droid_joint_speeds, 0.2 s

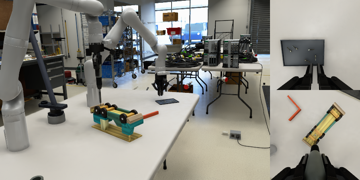R joints 35 17 -22 86 6 78 -36, 319 -4 314, -1 0 -100, 36 -93 0, 35. L joints -10 41 29 100 -26 46 102, 476 557 71, -1 0 -100, -77 -63 1, 10. Camera 990 -1062 509, -39 89 -24, 92 39 -4

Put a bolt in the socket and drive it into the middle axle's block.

[0.00, 0.00, 0.00, 0.00, 0.00, 0.00, 0.00, 0.70, 0.00, 0.01, 0.00, 0.00, 0.00, -0.01, 0.01, 0.88]
